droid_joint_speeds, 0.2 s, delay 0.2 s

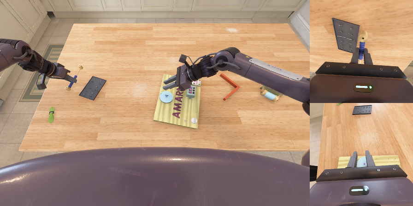R joints 63 47 -82 90 -44 18 49, 513 -55 131, 5 75 -66, 99 -13 -8, 25. L joints 77 57 -102 57 -51 20 82, 583 448 75, 24 -25 -94, 24 95 -19, 14. Torso joints 756. Base. Head 0 62. Camera 121 1 688, 47 0 -89, 0 -100 0

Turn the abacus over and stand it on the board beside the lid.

[-0.33, 0.10, 0.25, -0.06, 0.40, 0.65, -0.05, 0.72, 0.00, 0.12, -0.04, 0.47, 0.28, 0.40, -0.15, 1.00, -0.006, 0.000, 0.000, 0.00, 0.00, 0.00]
